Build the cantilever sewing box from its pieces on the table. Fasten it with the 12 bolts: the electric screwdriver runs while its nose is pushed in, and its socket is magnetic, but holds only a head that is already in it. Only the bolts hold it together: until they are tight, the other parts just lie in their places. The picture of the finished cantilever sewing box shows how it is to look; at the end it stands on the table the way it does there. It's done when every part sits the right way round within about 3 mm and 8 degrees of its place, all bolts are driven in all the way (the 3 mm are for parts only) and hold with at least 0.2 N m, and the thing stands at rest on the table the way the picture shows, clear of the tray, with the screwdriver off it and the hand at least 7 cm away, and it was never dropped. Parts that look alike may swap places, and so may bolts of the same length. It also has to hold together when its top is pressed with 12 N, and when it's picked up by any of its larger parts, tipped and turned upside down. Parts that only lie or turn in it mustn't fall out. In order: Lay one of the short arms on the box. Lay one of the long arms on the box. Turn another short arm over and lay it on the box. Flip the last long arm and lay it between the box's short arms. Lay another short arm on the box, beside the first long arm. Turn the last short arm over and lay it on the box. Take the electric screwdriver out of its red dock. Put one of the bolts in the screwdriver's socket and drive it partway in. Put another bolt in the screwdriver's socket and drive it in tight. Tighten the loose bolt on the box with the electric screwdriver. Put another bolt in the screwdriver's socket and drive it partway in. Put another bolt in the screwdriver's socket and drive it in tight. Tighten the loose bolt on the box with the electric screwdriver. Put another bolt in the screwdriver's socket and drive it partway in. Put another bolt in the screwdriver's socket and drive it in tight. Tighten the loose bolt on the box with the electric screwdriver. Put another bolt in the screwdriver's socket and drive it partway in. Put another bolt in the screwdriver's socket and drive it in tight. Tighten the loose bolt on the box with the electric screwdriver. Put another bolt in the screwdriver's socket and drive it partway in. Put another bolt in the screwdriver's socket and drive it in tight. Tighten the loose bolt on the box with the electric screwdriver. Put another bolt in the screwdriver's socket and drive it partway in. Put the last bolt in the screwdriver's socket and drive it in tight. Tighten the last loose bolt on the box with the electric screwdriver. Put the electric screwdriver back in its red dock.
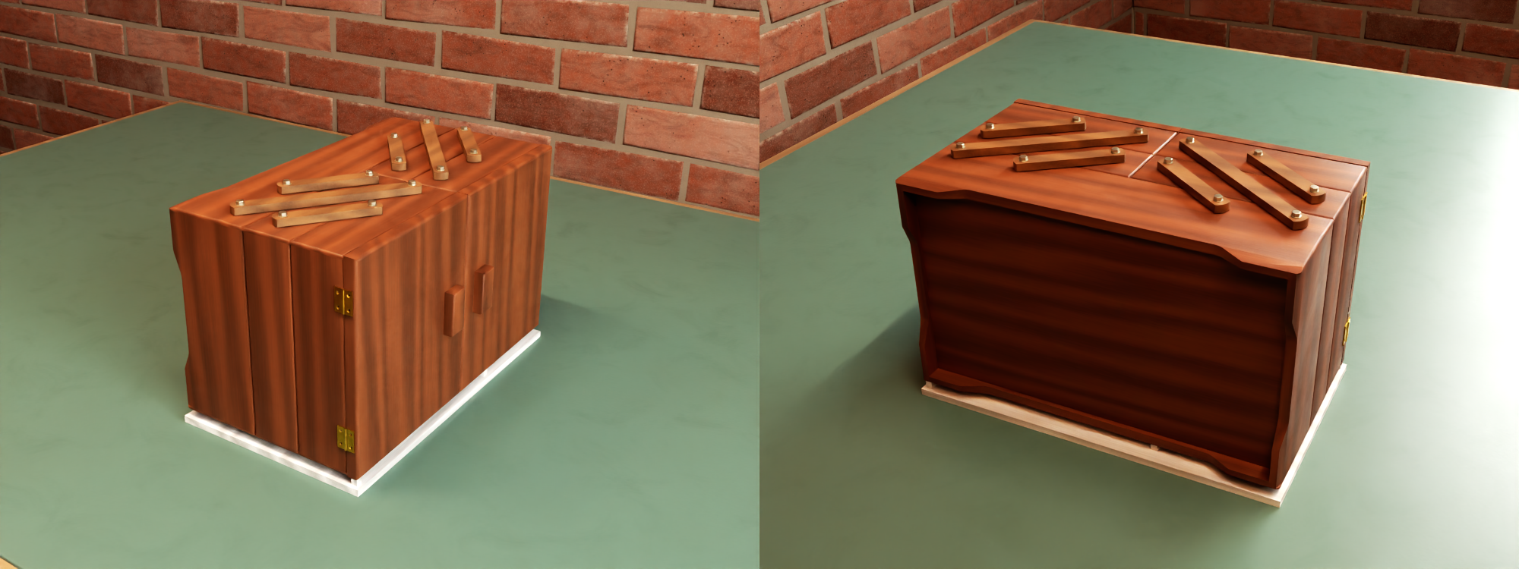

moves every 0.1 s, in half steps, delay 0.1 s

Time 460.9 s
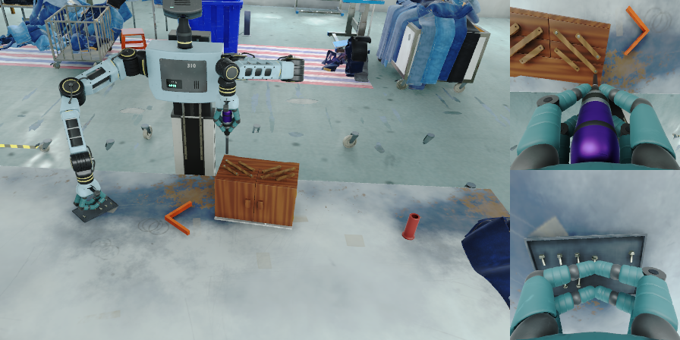C534 R354768564500600498433498426000t519495608i519505608m481506608r481494608e330672627 L485683589500600501400500500009t518513630i519487630m481494629r481506630e546641632

R500492502 Li505541465m508523485r507473481
Li505541464m508523485r507473481
Li505541464m508523485r507473481
Li505541464m508523485r507473481
Li505541465m508523485r507473481
Li505541465m508523485r507473481
Li505541464m508523485r507473481
Li505541464m508523485r507473481
Li505541464m508523485r507473481
Li505541465m508523485r507473481
Li506541465m508523485r507473481
Li506541464m508523485r507473481
R502492502 L494496502500500502500i506541464m508523485r507473481
R508476505498498496500 L480496496502502506500i506541464m508523485r507473481
R519462510497494490500 L462494493503502512500i506541465m508523485r507473481
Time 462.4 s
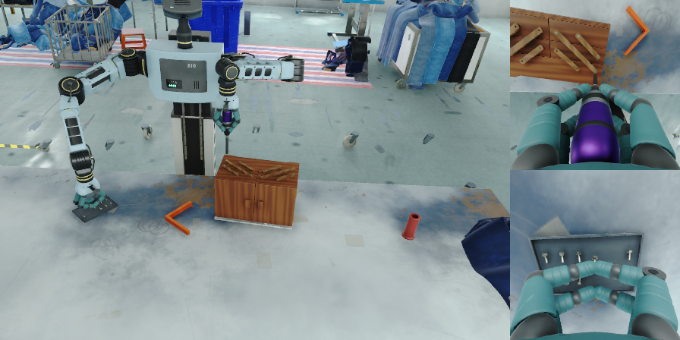C534 R354767564500600498433498426000t519495608i519505608m481506608r481494608e329671628 L485683588500600501400500500009t518513630i519487630m481494629r481506630e546641632

R539460517493488481500 L447494490505502518500i506541465m508523485r507473481
R556466525492486477500 L435494489506504523500i506541464m508523485r507473481
R568474527490484473500 L427498488506504527500i506541464m508523485r507473481
R572480530490482473500 L421504488506504529500i506541464m508523485r507473481
R572482530490482471500 L417512489505504533500i506541465m508523485r507473481
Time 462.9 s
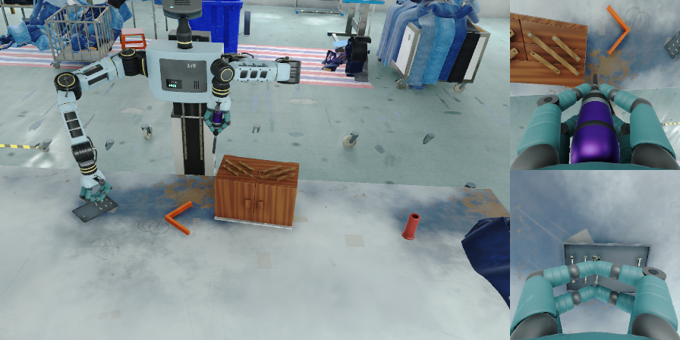C534 R364760568514599493439503421000t519495608i519505608m481506608r481494608e324669633 L472683586486599506401486502009t518513630i519487630m481494629r481506630e541642626

R572482532490482471500 L419522490507506535500i506541465m508523485r507473481
R574480532488484471500 L425536490507506535500i506541464m508523485r507473481
R576480532486484471500 L433552491507506535500i506541464m508523485r507473481e487538483
R578480530486484471500e493504513 L441564491505504535500i506541464m508523485r507473481
R576482528486484473500 L448574492505504535500i506541464m508523485r507473481
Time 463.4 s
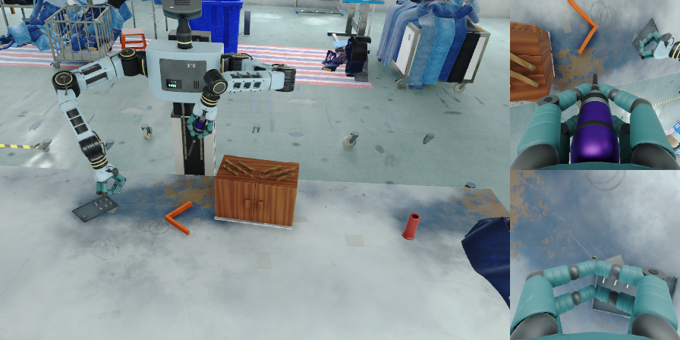C534 R380756574535593487451507413000t519495608i519505608m481506608r481494608e320670637 L455690583464592513407463504009t518513630i519487630m481494629r481506630e537649621

R576482526484484473500 L454578492505504535500i506541464m508523485r507473481
R574482526484484473500 L460580493505504533500i506541464m508523485r507473481
R574482528484484473500 L462578493504502528500i506541464m508523485r507473481
R572482530482484472500 L462572495502502524500i506541464m508523485r507473481
R572482532482486472500 L464566499501500518500i506541464m508523485r507473481
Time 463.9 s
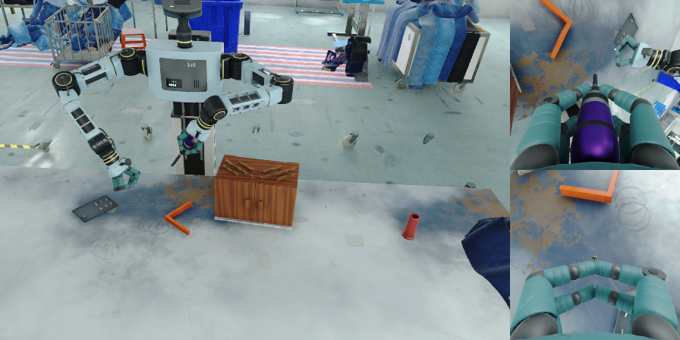C534 R396752579553583483462505407000t519495608i519505608m481506608r481494608e320672639 L445706581445581518418443505009t518513630i519487630m481494629r481506630e535660620

R572484532480486472500 L466558503501500514500i506541464m508523485r507473481
R572488532480488472500 L467548507i506541464m508523485r507473481
R564500527482488476500t500502499 L469540510500500506500i506541464m508523485r507473481
R545516518487492481500 L473534510i506541464m508523485r507473481
R525524510491494487500 L481526509i506541464m508523485r507473481
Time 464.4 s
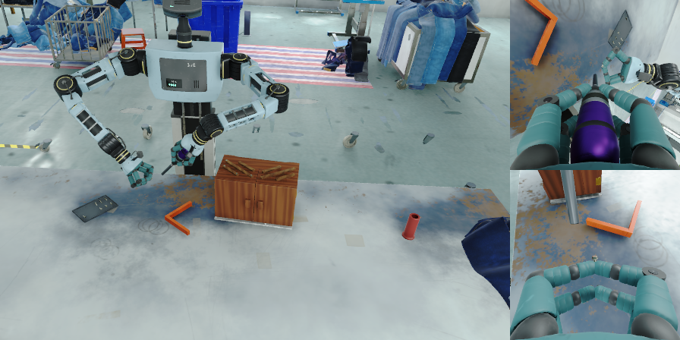C534 R411750584569569478472498404000t519495608i519505608m481506608r481494608e321677641 L438717582438576519423436504009t518513630i519487630m481494629r481506630e532666618

R512520505 L489514507i506541464m508523485r507473481
L496504504i506541464m508523485r507473481
Li506541464m508523485r507473481
Li506541464m508523485r507473481
Li506541464m508523485r507473481
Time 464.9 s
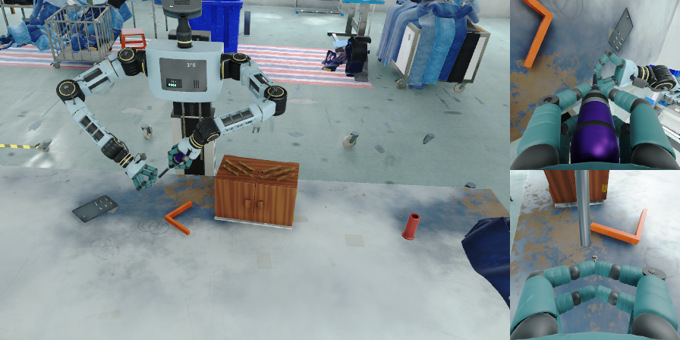C534 R413753585572565478473497404000t519495608i519505608m481506608r481494608e322680641 L436720582438576519423436504009t518513630i519487630m481494629r481506630e531667618

Li506541464m508523485r507473481
Li506541464m508523485r507473481
Li506541464m508523485r507473481
Li506541464m508523485r507473481
Li506541464m508523485r507473481
Li506541464m508523485r507473481
Li506541464m508523485r507473481
Li506541464m508523485r507473481
Li506541464m508523485r507473481
Li506541464m508523485r507473481
Li506541464m508523485r507473481
Li506541464m508523485r507473481
Li506541464m508523485r507473481
Li506541464m508523485r507473481
Li506541464m508523485r507473481
Li506541464m508523485r507473481
Li506541464m508523485r507473481
L498502498502498498500i506541464m508523485r507473481
L493506493504496496500i506541464m508523485r508473481
L489508491504494496500i506541464m508523485r508473481
L486508495i506541464m508523485r508473481
Li506541464m508523485r508473481
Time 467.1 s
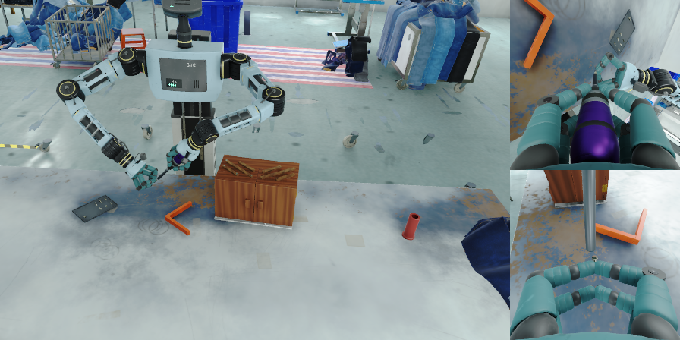C534 R413753585572566478473497404000t519495608i519505608m481506608r481494608e322680641 L434722581439577519422437501009t518513630i519487630m481494629r481506630e528668616

Li506541464m508523485r508473481
L500498502i506541464m508523485r508473481
Li506541464m508523485r508473481
Li506541464m508523485r508473481
Li506541464m508523485r508473481
Li506541464m508523485r508473481
Li506541464m508523485r508473481
Li506541464m508523485r508473481
Li506541464m508523485r508473481
Li506541464m508523485r508473481
Ri500495496m500495496 Li506541464m508523485r508473481
R502496502t500505496i500492493m500491493r500509493 Li506541464m508523485r508473481
R502494500t500506495i500490492m500489491r500511491 Li506541464m508523485r508473481
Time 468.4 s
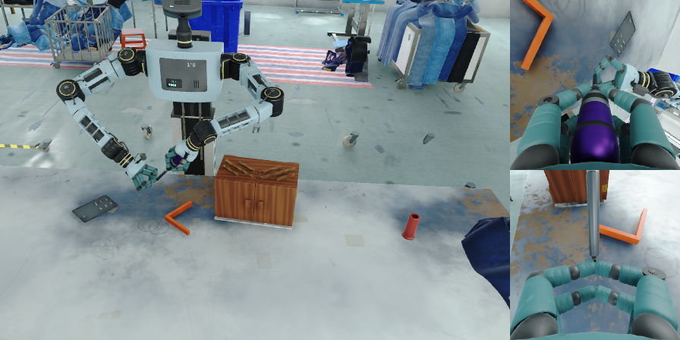C534 R413753585572565478473497404000t519495608i519505608m481506608r481494608e322680641 L433722581439577519422437501009t518513630i519487630m481494629r481506630e528668616

Li506541464m508523485r508473481
R502496502t500505497i500492494m500492494r500508494 Li506541464m508523485r508473481
Rt500503499i500495497m500495497r500506497 Li506541464m508523485r508473481
R502496504t500501500i500498499m500497499r500503499 Li506541464m508523485r508473481
Rm500497498r500503498 Li506541464m508523485r508473481
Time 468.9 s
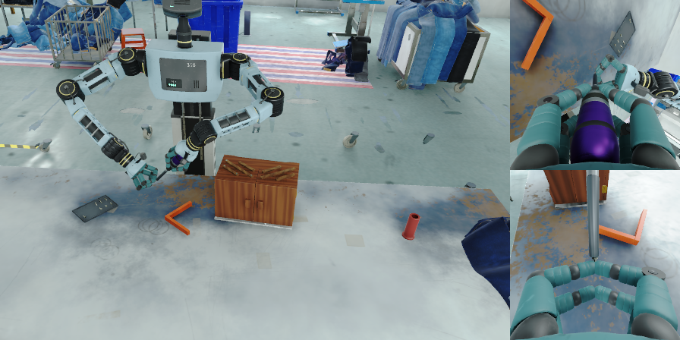C534 R413752585572565478473497404000t519496608i519505608m481505609r481494609e322680641 L433722581439577519422437501009t518513630i519487630m481494629r481506630e528668616

R502496502i500497498 Li506541464m508523485r508473481
Rt500502499m500496497r500504497 Li506541464m508523485r508473481
R502496500t500502498i500496496r500505496 L502498502i506541464m508523485r508473481
Rm500495496 Li506541464m508523485r508473481
R502498500t500503498i500495496m500494496r500506496 Li506541464m508523485r508473481
R504498500t500503497m500494495r500506495 Li506541464m508523485r508473481
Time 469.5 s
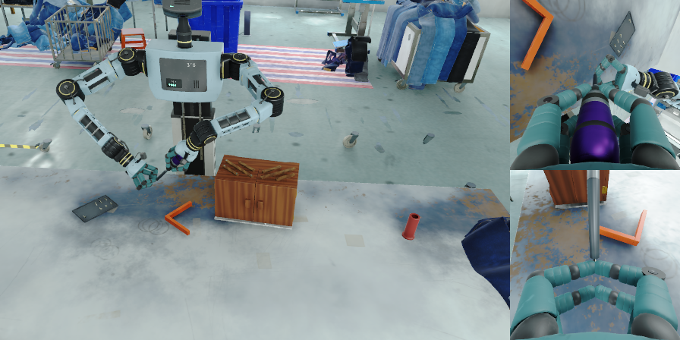C534 R414752585572566478473497404000t519495608i519505608m481505609r481494609e322679641 L433722581438576519422437501009t518513630i519487630m481494629r481506630e528668616

Rt500504497i500494495m500493495r500507495 Li506541464m508523485r508473481
R504498502i500493495 Li506541464m508523485r508473481
R504496504i500493494m500492494r500508494 Li506541464m508523485r508473481
Rt500505496i500492493 Li506541464m508523485r508473481
R502496502m500491493r500509493 Li506541464m508523485r508473481
Rt500506496i500491493 Li506541464m508523485r508473481
Rt500506495i500491492m500490492r500510492 Li506541464m508523485r508473481
Ri500490492 Li506541464m508523485r508473481
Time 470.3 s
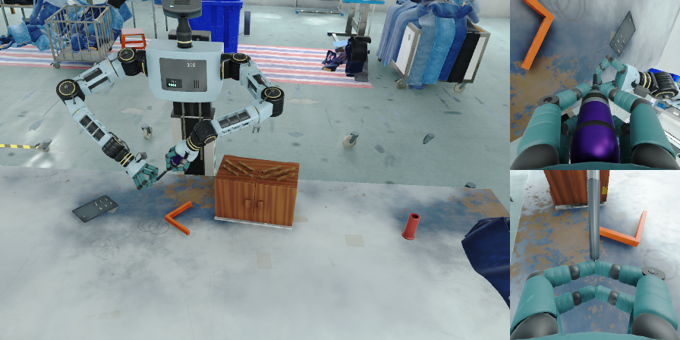C534 R414752585572565478473497404000t519495609i519505609m481505608r481495608e322679641 L434722581439577519422437501009t518513630i519487630m481494629r481506630e528668616

Rt500507495i500489491m500489491r500511491 Li506541464m508523485r508473481
Li506541464m508523485r508473481
Li506541464m508523485r508473481
Li506541464m508523485r508473481
Li506541464m508523485r508473481
Li506541464m508523485r508473481
L500498502500498498500i506541464m508523485r508473481
L500498502506492496500i506541464m508523485r508473481
L500498504512484497500i506541464m508523485r508473481
L500498502516480495500i506541464m508523485r508473481
L502498502514482497500i506541464m508523485r508473481
L502500502500498500500i506541464m508523485r508473481
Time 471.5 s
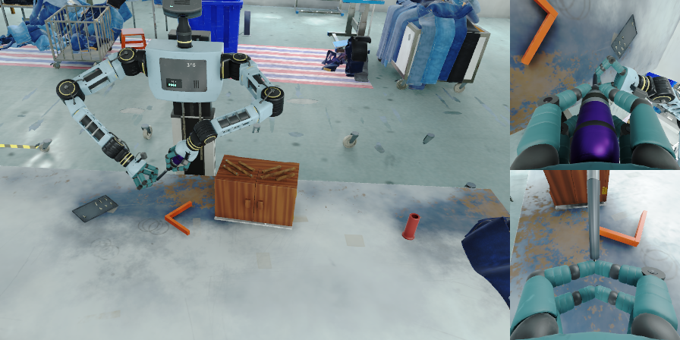C534 R414751585572565478473497404000t519496609i519504609m481505608r481495608e322679641 L433722581439577519421439490009t518513630i519487630m481494629r481506630e528667616

L502500504486516503500i506541464m508523485r508473481
L502500504473532506500i506541464m508523485r508473481
L500500502471536508500i506541464m508523485r508473481
R500496502 L500500502475532506500i506541464m508523485r508473481
Rt500506495i500490491m500490492r500510492 L500500502484520505500i506541464m508523485r508473481
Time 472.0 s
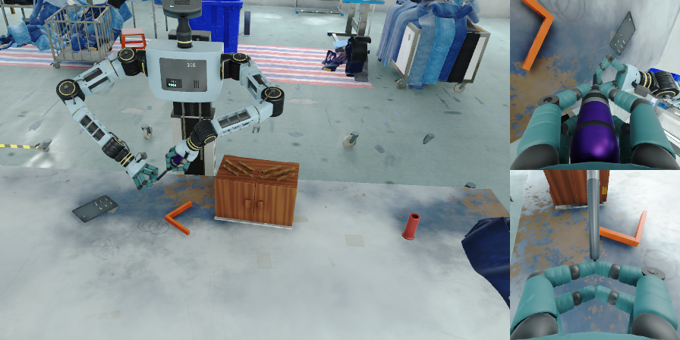C534 R414752585572565478473497404000t519496609i519504609m481505608r481495608e322679641 L434722581439577519423437508009t518513630i519487630m481494629r481506630e528669616

Rt500505496i500492493m500492494r500509494 L500500502498502500500i506541464m508523485r508473481
Rm500491493r500509493 L500500502510488497500i506541464m508523485r508473481
Rt500506495i500491492m500491492r500510492 L500500502514480495500i506541464m508523485r508473481
Ri500490491m500490492 L500500504514482495500i506541464m508523485r508473481
Rm500490491r500511491 L500500504510486497500i506541464m508523485r508473481
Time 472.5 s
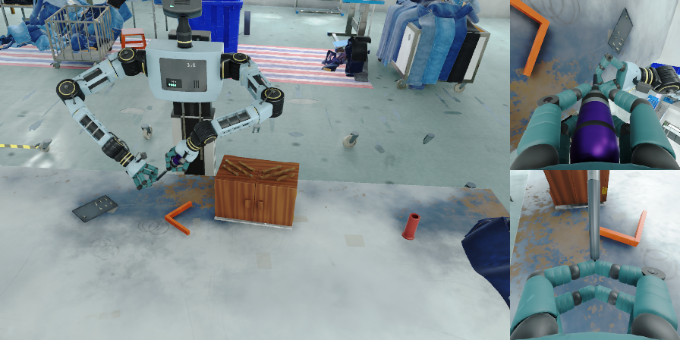C534 R414751585572565478473497404000t519496609i519505609m481505608r481494609e322679641 L434722581439577519423437506009t518513630i519487630m481494629r481506630e528669616

Rt500507494i500489490m500489491 Li506541464m508523485r508473481
Li506541464m508523485r508473481
Li506541464m508523485r508473481
Li506541464m508523485r508473481
Li506541464m508523485r508473481
Li506541464m508523485r508473481
Rt500505496i500492493m500492493r500509493 Li506541464m508523485r508473481
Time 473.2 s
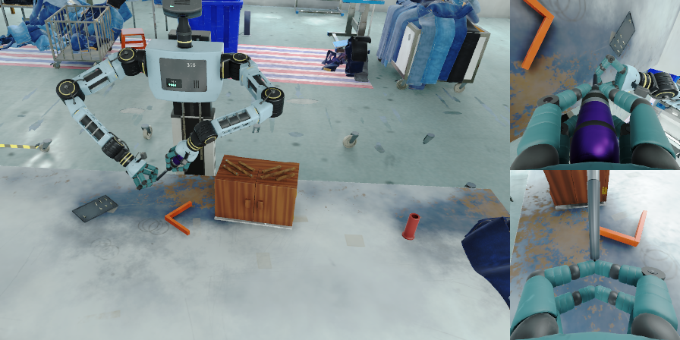C534 R414751585572565478473497404000t519495609i519505609m481505609r481494609e322679641 L433722581438576519422437500009t518513630i519487630m481494629r481506630e528669616

Rt500504497i500493494m500494495r500507495 Li506541464m508523485r508473481
R502498502t500503498i500495496m500495496r500505496 Li506541464m508523485r508473481
R500500502t500502498i500496496m500496497r500504497 Li506541464m508523485r508473481
R498502502i500496497 Li506541464m508523485r508473481
R496504502t500501499i500497497m500497498r500503498 Li506541464m508523485r508473481
R494506504 Li506541464m508523485r508473481
R494506504i500498498 L502496502i506541464m508523485r508473481
R496504504m500497498r500503498 Li506541464m508523485r508473481
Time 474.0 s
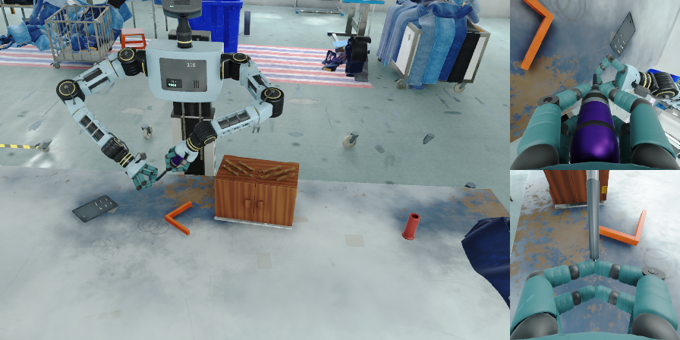C534 R413752585572565478473497404000t519495609i519505609m481506609r481494609e322680641 L433723581438576519422437500009t518513630i519487630m481494629r481506630e528669616

R498502504 Li506541464m508523485r508473481
Rr500502498 Li506541464m508523485r508473481
Rm500498498 Li506541464m508523485r508473481
Li506541464m508523485r508473481
Li506541464m508523485r508473481
Li506541464m508523485r508473481
Li506541464m508523485r508473481
Li506541464m508523485r508473481
Li506541464m508523485r508473481
Li506541464m508523485r508473481
Li506541464m508523485r508473481
Li506541464m508523485r508473481
Ri500498499 Li506541464m508523485r508473481
Li506541464m508523485r508473481
Li506541464m508523485r508473481
Li506541464m508523485r508473481
Li506541464m508523485r508473481
Li506541464m508523485r508473481
Li506541464m508523485r508473481
Li506541464m508523485r508473481
Li506541464m508523485r508473481
Li506541464m508523485r508473481
Li506541464m508523485r508473481
Li506541464m508523485r508473481
Li506541464m508523485r508473481
Li506541464m508523485r508473481
Li506541464m508523485r508473481
Li506541464m508523485r508473481
Li506541464m508523485r508473481
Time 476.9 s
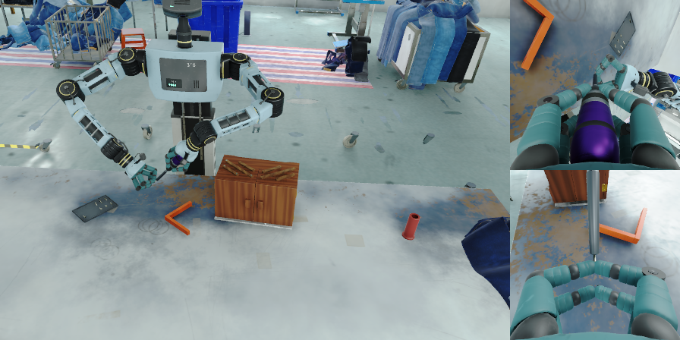C534 R413753585572566478473497404000t519495609i519505609m481506609r481494609e322680642 L433722581438577519422437500009t518513630i519487630m481494629r481506630e528669616

R502500502t500501499m500498499r500502499 L502496502i506541464m508523485r508473481
R500502502t500501500i500499500m500499500r500501500 L506490500i506541464m508523485r508473481
R496506504t500499500i500501500m500501500r500499500 L512482499i506541464m508523485r508473481
R492508503504504500500t500497500i500503500m500503500r500497500 L520474498498500498500i506541464m508523485r508473481
R490508503508508501500t500492500i500508500m500506500r500494500 L524466498i506541464m508523485r508473481
R486506499518518499500e499490492 L526458500498500494500i506541464m508523485r508473481
R480502494530528500500m500504500 L528450500499500492500i506541464m508523485r508473481e512470503
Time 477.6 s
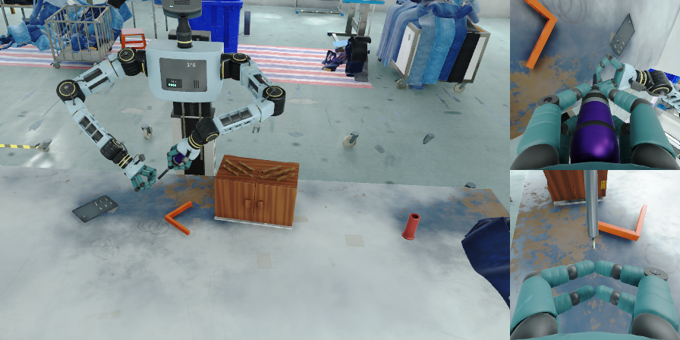C534 R411754585572566478471499404003t519490609i519509609m481510609r481490609e321680642 L436718580439577518421438501009t518513630i519487630m481494629r481506630e530666617

R473502492542540499500 L530440502499500490500i506541464m508523485r508473481
R463504489554552498500 L532430503497500486500i506541464m508523485r508473481
R457506489564566497500 L534424507497500484500i506541464m508523485r508473481
R451506486570576498500 L534420507495500482500i506541464m508523485r508473481
R449506484573582496500 L536416507496498480500i506541464m508523485r508473481
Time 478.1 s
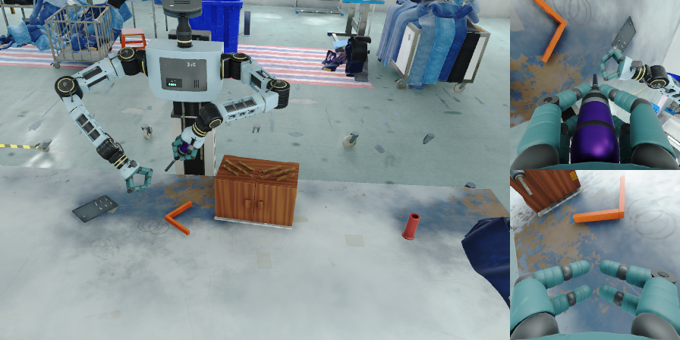C534 R404756582565573479441532426010t519487609i519513609m481513609r481487609e321674640 L443705580446583517416445501009t518513630i519487630m481494629r481506630e533657618

R449506482572586498500 L538416507496498480500i506541464m508523485r508473481
R447506482570590498500 L542420507496498480500i506541464m508523485r508473481
R445506482568592497500 L550426508496498480500i506541464m508523485r508473481e507452511
R445506482564594497500 L558434509496498478500i506541464m508523485r508473481
R445506482562596497500e503476486 L565440509496498478500i506541464m508523485r508473481
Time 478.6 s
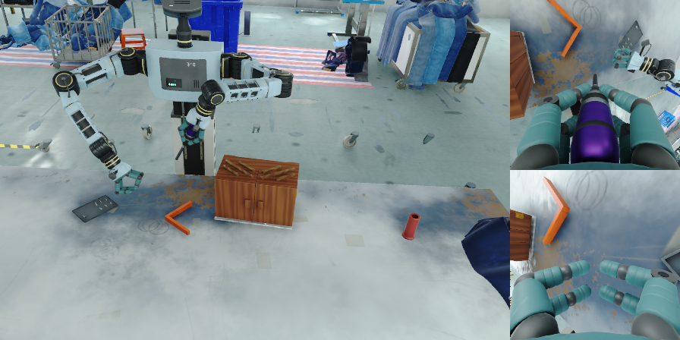C534 R392758578555582481417555498010t519487609i519513609m481513609r481487609e320669638 L452690581459590513409458502009t518513630i519487630m481494629r481506630e536648621

R447506482558598497500 L569446510496498478500i506541464m508523485r508473481
R449506482556600496500 L575454510496498478500i506541464m508523485r508473481
R449508482552600496500 L579466510496498478500i506541464m508523485r508473481
R447508482550602498500 L583478511496498478500i506541464m508523485r508473481
R447508482546604498500 L586486509496498480500i506541464m508523485r508473481
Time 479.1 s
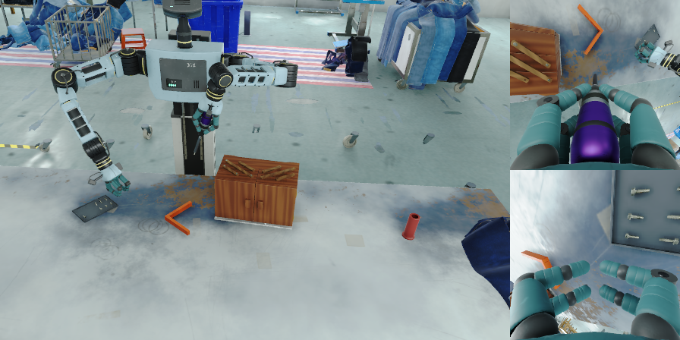C534 R381760574544588482446543572010t519487609i519513609m481513609r481487609e321665636 L467680582473596509404473501009t518513630i519487630m481494629r481506630e541642626

R445508484544604498500 L586490509496500480500i506541464m508523485r508473481
R447506484540606497500 L586492509496500480500i506541464m508523485r508473481
R449506484536608497500 L587496511496498480500i506541464m508523485r508473481
R449506482532608497500e504506496 L583500511496498480500i506541464m508523485r508473481
R451506482530606496500 L579502512495498482500i506541464m508523485r508473481
